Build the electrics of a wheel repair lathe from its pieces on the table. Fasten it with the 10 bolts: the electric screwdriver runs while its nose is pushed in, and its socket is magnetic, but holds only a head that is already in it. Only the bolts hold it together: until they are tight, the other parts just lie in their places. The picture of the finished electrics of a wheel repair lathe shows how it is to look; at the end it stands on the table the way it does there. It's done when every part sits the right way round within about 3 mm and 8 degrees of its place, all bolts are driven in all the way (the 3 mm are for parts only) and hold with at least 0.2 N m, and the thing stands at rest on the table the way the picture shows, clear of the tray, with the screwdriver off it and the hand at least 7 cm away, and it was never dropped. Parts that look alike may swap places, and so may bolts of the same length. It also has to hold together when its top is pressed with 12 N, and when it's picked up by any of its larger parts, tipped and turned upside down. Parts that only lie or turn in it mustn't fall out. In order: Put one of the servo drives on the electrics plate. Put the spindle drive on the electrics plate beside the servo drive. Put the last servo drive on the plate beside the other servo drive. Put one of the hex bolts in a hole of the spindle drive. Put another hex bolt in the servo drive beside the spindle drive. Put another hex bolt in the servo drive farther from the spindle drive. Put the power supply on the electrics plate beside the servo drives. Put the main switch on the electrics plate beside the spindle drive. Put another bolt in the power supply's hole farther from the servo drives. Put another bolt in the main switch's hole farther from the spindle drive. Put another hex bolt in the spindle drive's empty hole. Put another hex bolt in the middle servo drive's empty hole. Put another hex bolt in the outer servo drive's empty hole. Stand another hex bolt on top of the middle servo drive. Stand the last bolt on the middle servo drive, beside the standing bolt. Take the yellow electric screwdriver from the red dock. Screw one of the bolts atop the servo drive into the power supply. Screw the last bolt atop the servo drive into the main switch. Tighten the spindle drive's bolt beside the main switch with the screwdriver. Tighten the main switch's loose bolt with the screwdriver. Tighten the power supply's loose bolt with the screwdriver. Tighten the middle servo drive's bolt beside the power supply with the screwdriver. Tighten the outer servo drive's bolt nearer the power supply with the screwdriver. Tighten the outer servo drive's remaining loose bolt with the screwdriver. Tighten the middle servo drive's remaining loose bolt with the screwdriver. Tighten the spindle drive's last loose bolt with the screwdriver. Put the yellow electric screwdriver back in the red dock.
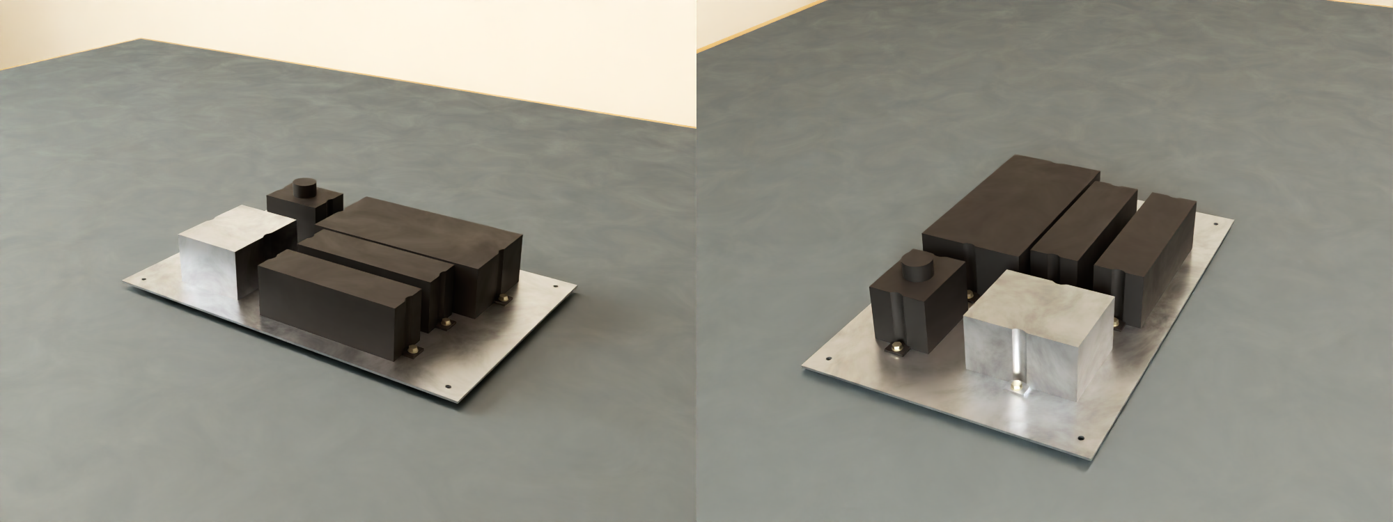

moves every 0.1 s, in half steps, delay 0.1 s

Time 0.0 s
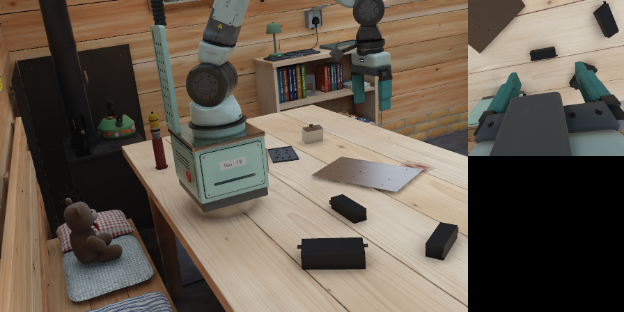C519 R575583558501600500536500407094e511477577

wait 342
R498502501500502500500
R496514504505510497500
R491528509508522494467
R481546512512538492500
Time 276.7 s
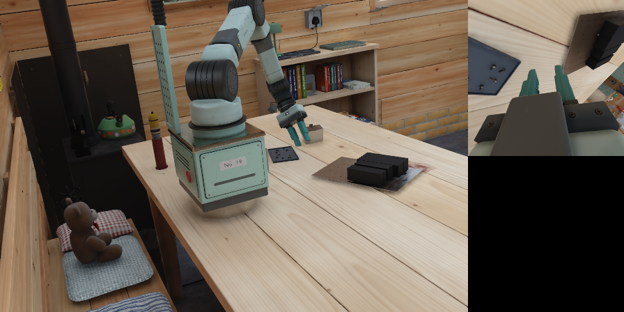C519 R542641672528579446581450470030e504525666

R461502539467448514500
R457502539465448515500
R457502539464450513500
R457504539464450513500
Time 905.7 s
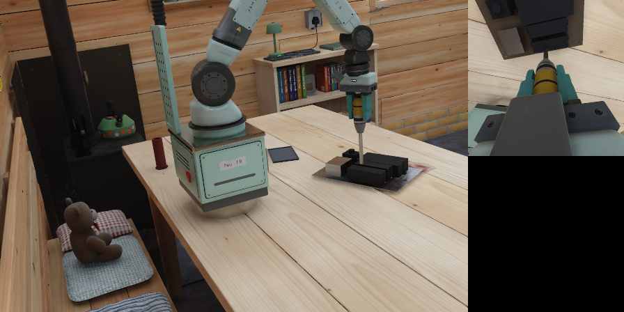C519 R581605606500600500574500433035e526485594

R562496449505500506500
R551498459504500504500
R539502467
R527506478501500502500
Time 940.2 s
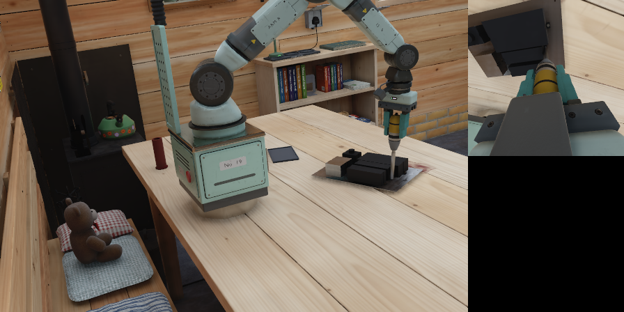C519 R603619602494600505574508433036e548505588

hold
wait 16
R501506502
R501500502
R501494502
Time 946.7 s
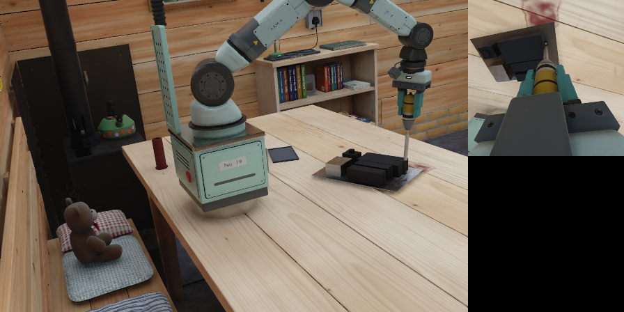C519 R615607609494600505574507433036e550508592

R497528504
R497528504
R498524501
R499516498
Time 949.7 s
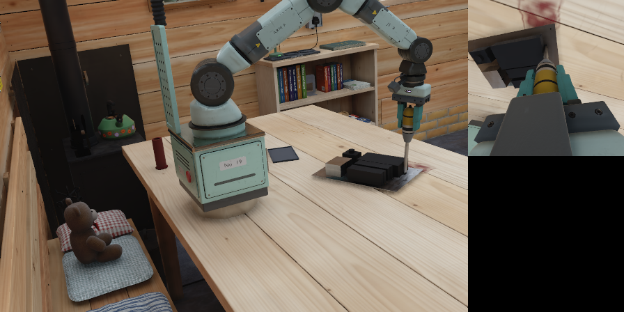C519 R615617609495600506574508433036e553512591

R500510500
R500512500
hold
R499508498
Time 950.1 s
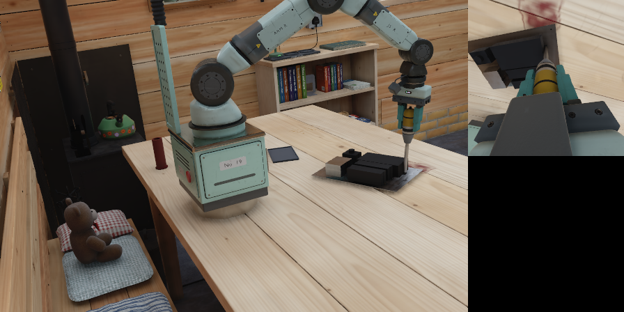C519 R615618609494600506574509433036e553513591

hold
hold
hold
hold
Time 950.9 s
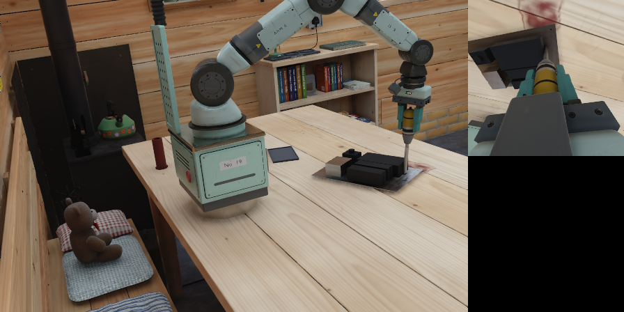C519 R615618609494600506574509433036e553513591

hold
hold
hold
hold
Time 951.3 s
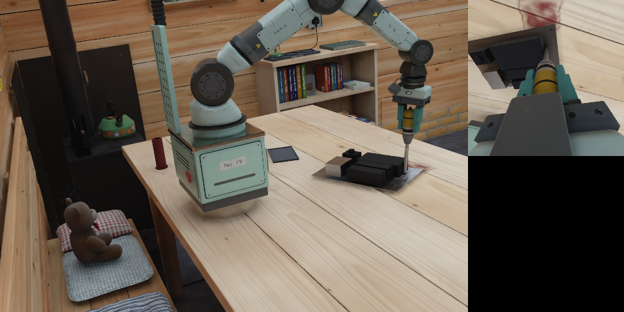C519 R615618609494600506574509433036e553513591

hold
R499506498
R499508498
hold
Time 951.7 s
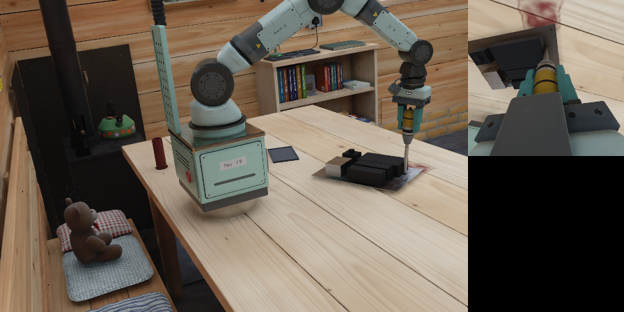C519 R615618609494600506574508433036e553513591

R498506501
hold
hold
R500508500
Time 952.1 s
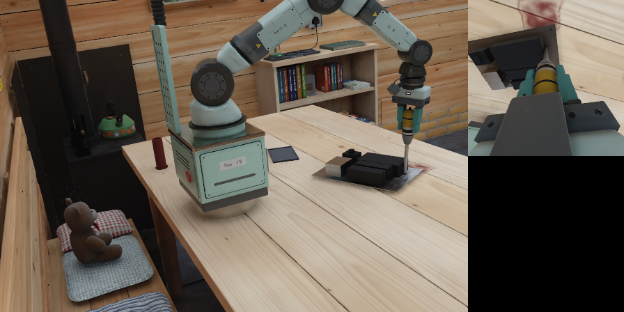C519 R615618609495600506574508433036e553513591

hold
hold
hold
hold
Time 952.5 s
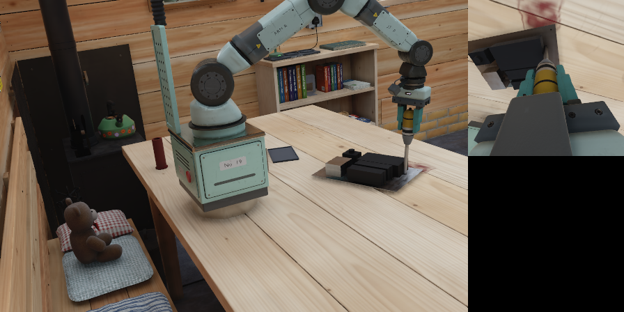C519 R615619609494600506574508433036e554513591

hold
hold
R498508501
hold
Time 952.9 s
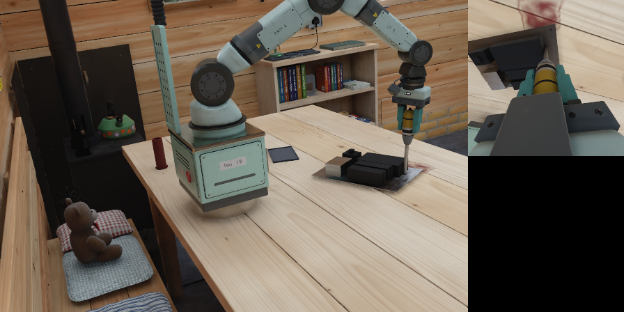C519 R615619609494600506574508433036e554513592

hold
hold
hold
R499508498
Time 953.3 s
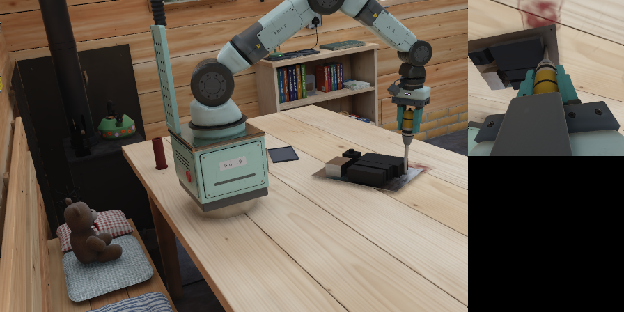C519 R615619609495600506574508433036e553513592

hold
hold
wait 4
R498508501
hold
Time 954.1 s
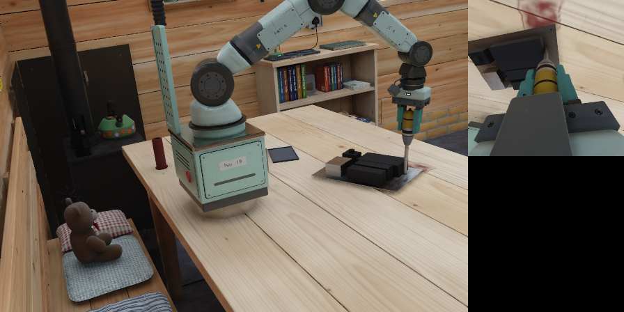C519 R615619609495600506574508433036e554513591

hold
hold
hold
hold
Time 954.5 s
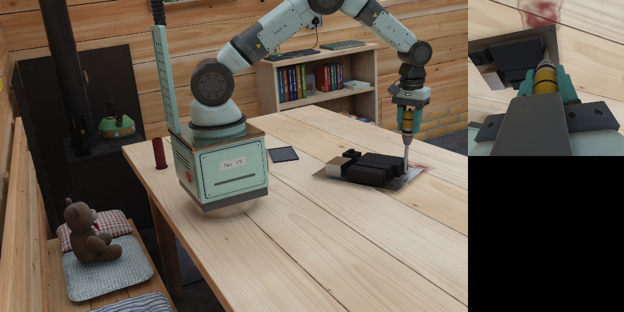C519 R615619609495600506574508433036e554513592

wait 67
R499502498
R499496498
R499494498
R499490498
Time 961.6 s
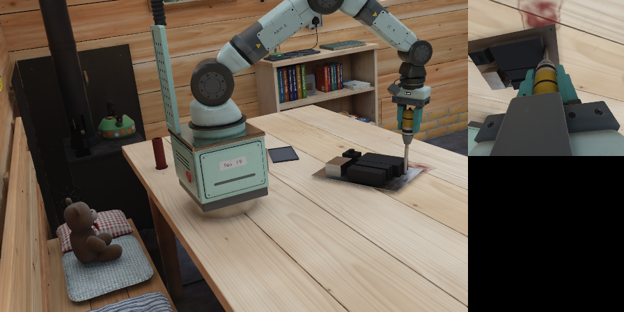C519 R615618609495600506574508433036e553513591

R499474498
R502456499
R504452500
R503456501
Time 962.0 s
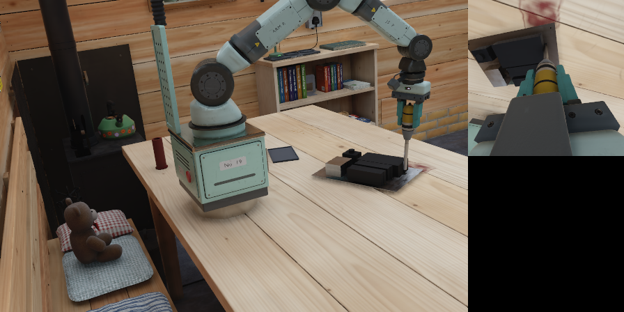C519 R615615609495600506574508433036e552510591

R492468515500496500500
R480480532500490500500
R465486551500484500500
R452486566500478500500
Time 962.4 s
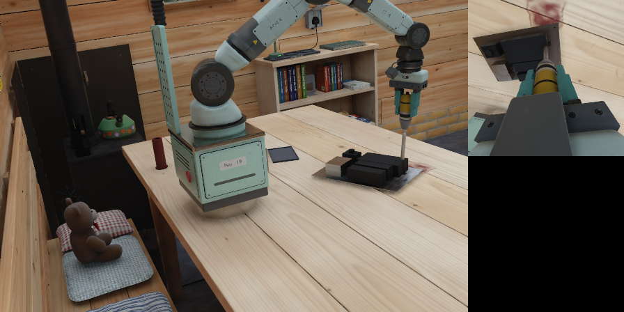C519 R613607612495600505576508436036e549506593

R447486582500476500500
R448486584500476500500
R446486589502474499500
R446486589502474499500
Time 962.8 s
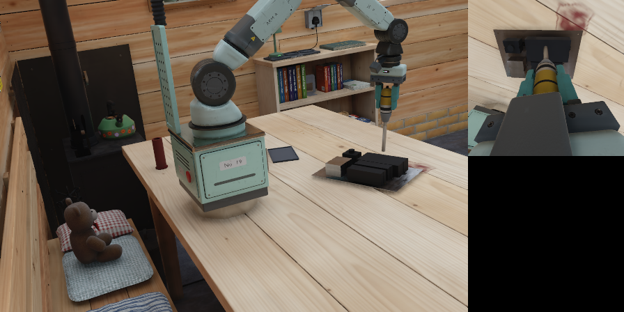C519 R602604629494600504586507450036e543501600

R444492586500474500500
R443494587499474498500
R440494586501474497500
R435492581502474499500
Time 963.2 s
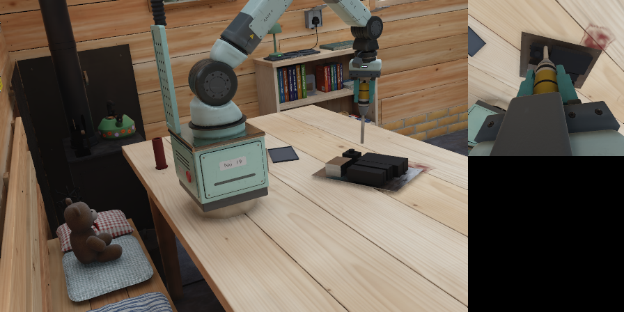C519 R591602646494600503594507466036e538497608

R430490579500474500500
R428490576500474500500
R427488574502474499500
R421486575502474499500
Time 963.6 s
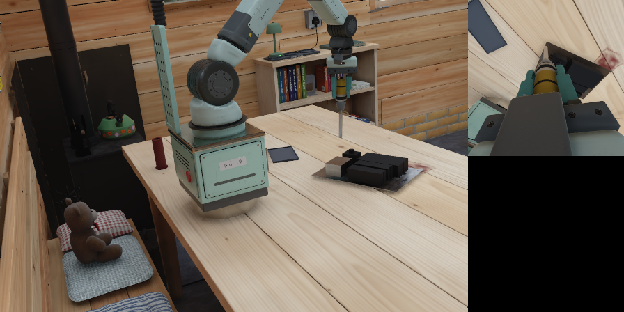C519 R575601665495600502599506488036e532495616

R423486570500474500500
R422488568500474500500
R421488561500474500500
R413486559500474500500
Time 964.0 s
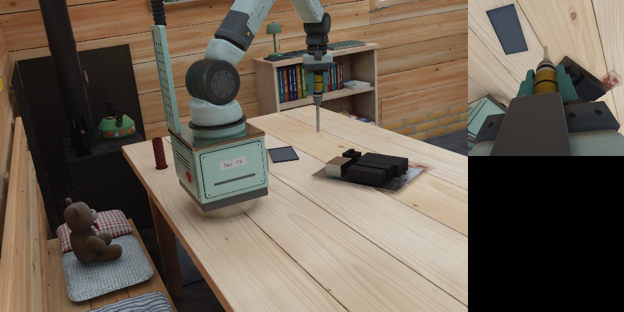C519 R558598681495600502600505508036e526493623

R409486554502474499500
R410488547502474499500
R403490544502474499500
R404494536500474500500
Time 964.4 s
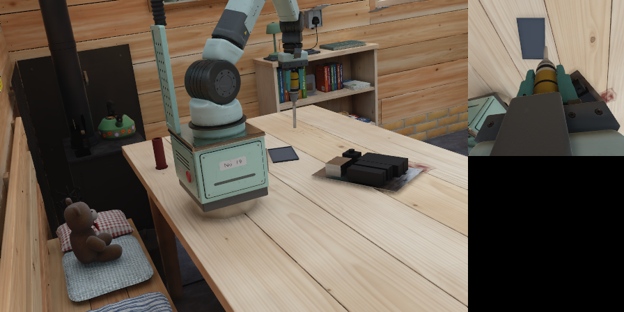C519 R538596693495600502596504528036e519492629

R408492535500474500500
R410490534500476500500
R402486531500474500500
R398486528501474497500
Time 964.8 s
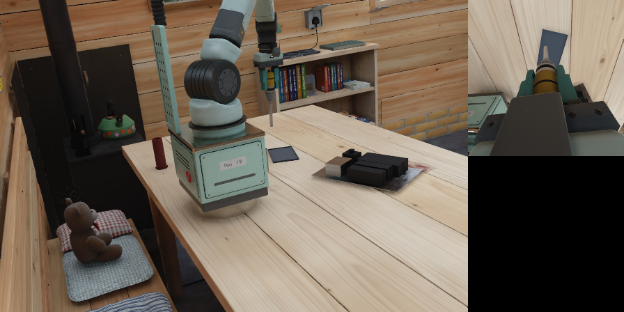C519 R517595701496600501589504546036e511491634

R395486523502474499500
R396488516500474500500
R400490510500474500500
R400490505500474500500
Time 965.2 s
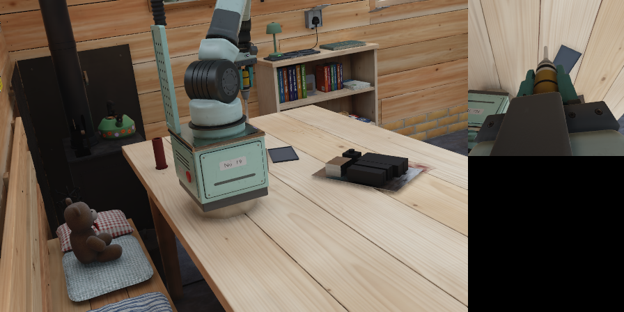C519 R494592706497600500578503563036e503489637

R396488502500474500500
R397488500502474499500
R399490494502474499500
R399492490500474500500
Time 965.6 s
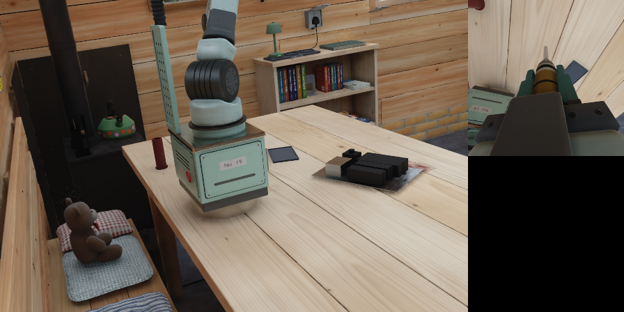C519 R472590706497600500563502577036e494489640

R399492485500474500500
R403492481500476500500
R397490477500474500500
R395490476501474497500
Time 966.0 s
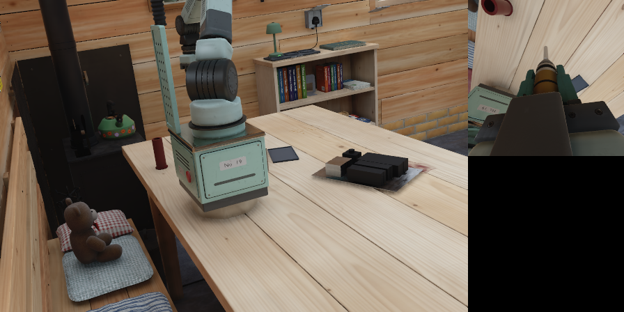C519 R450589703498600500547501588036e486489642

R396490476501474497500
R398490475500474500500
R408492476500476500500
R416496479500478500500
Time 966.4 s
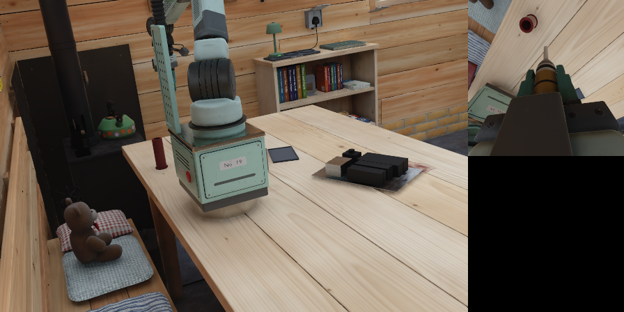C519 R426587697499600499528501596036e475490645

R432504480500484500500
R452508484500488500500
R474506493
hold
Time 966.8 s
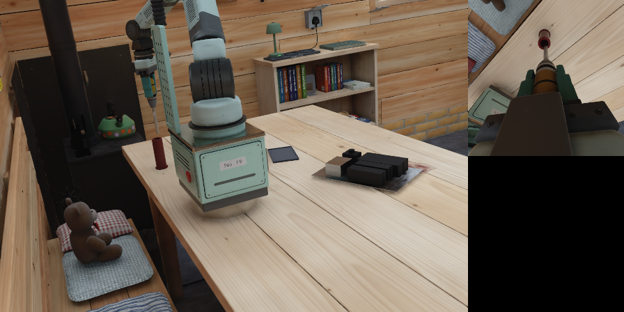C519 R411587693500600500515500599036e468492647

hold
R500498500
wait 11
R500500500
R500504500
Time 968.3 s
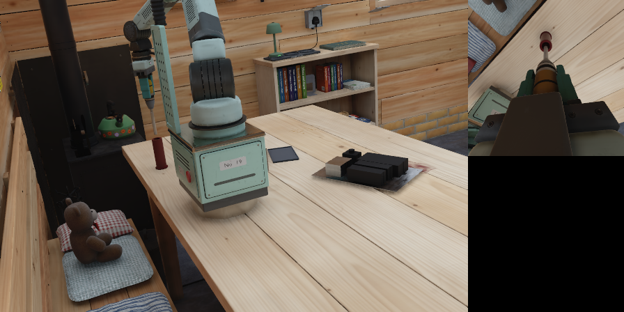C519 R410588693500600499515501599036e467493648

R500516500
R500528500
R500540500
R499552498
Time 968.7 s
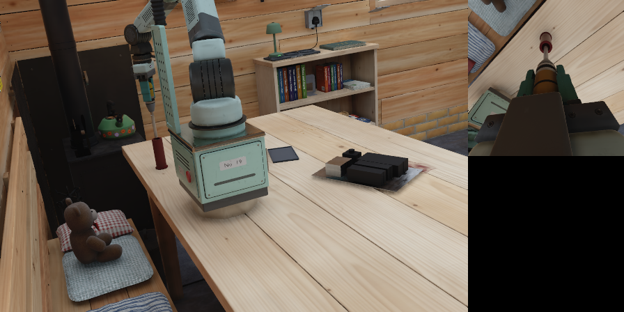C519 R410592693500600499515501599036e467494649

R499560498
R501558497
R503560496
R502558499
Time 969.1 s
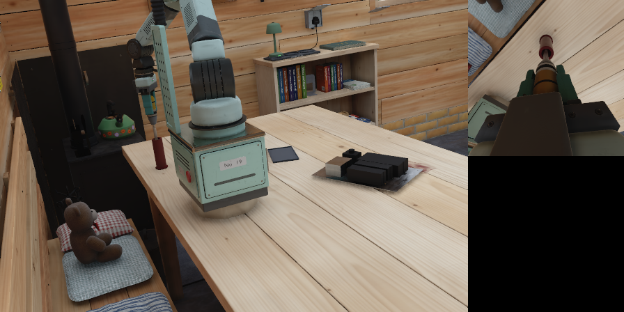C519 R410604693500600499515501599036e464499654

R501550502
R499538503
R499520503
R498506501
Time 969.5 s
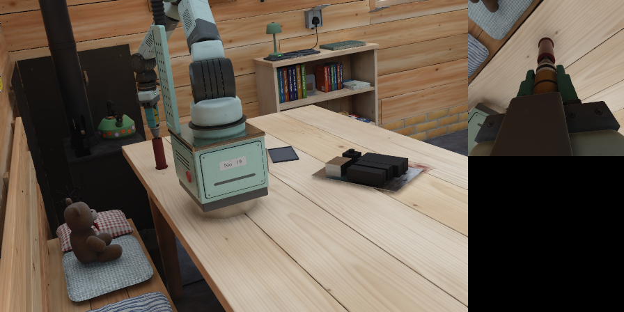C519 R410616693500600499515501599036e462505658

hold
R500498500
hold
hold
hold
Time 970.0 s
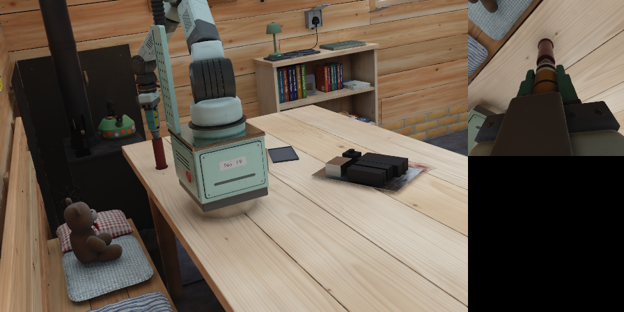C519 R410617693500600499515501599036e461505659

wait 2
R500500500
R502504499
R503508501
R501510502
R500508500
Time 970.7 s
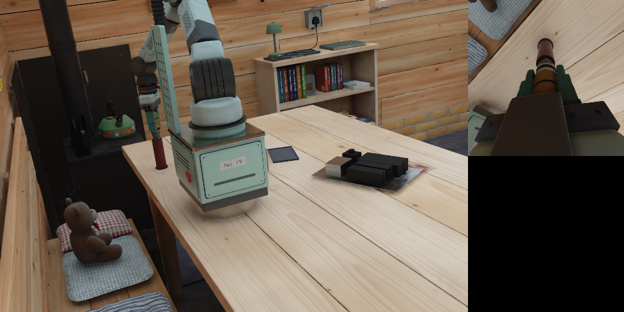C519 R411618693500600499515501599036e461506659

R501508502502500499500
R500498500500500500500
R501496502
hold
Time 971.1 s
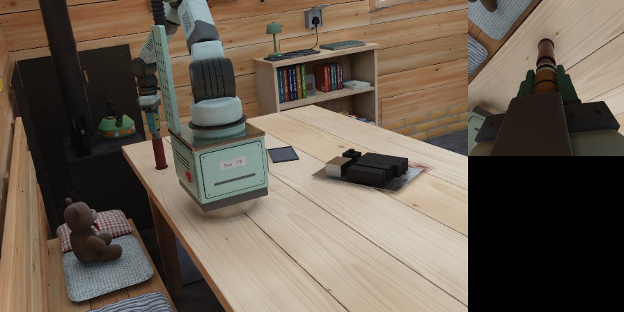C519 R411619693500600499515501599036e461506659

hold
R498498501502500499500
hold
hold
R501498502
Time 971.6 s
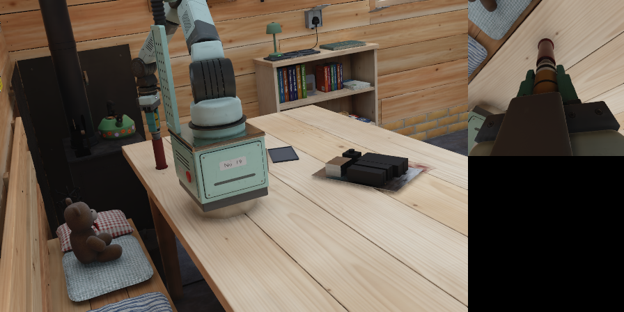C519 R411619693500600499515501599036e461506659

hold
R501498502500500500524
R501500502502500499500
hold
hold
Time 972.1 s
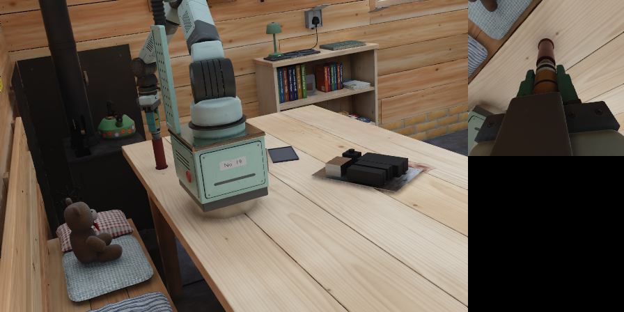C519 R411619693500600499515501599036e461506659

hold
R500480500
R501448502
R501428502
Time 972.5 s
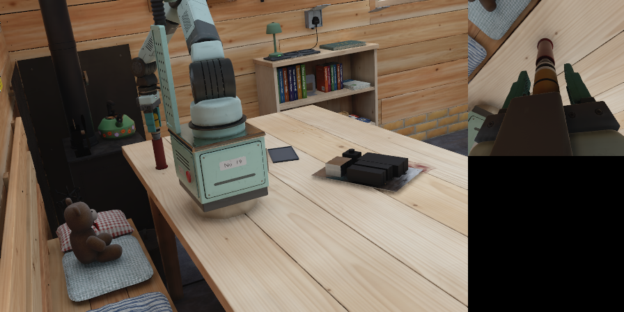C519 R411617693500600500515500599060e461505659

R502422504
R500424504
R499424503
R500446500
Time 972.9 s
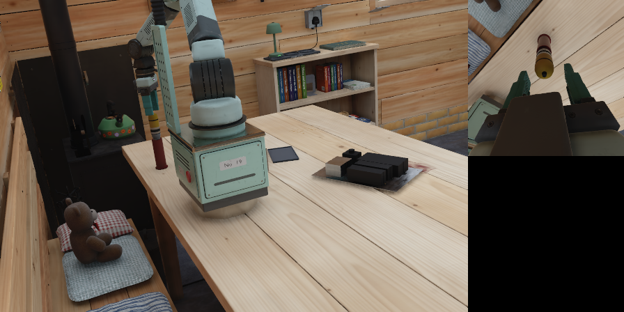C519 R411601694500600500515500599060e465498653

R500476500
hold
hold
hold
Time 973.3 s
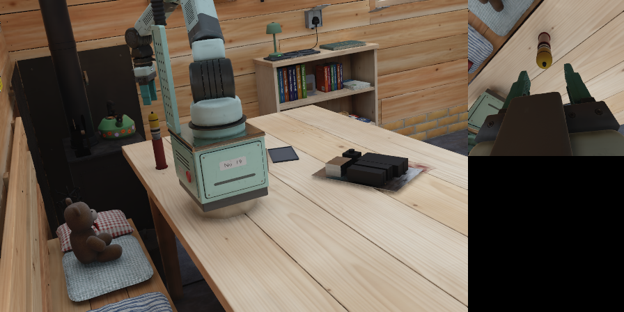C519 R411593694500600500515500599060e466495650

hold
hold
hold
hold
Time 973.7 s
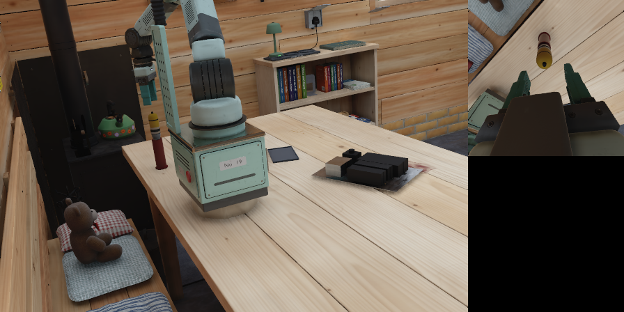C519 R411594694500600500515500599060e466495650

hold
hold
hold
hold
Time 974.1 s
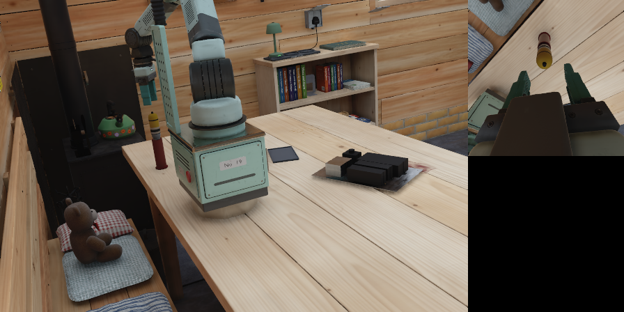C519 R411594694500600500515500599060e466495650

done
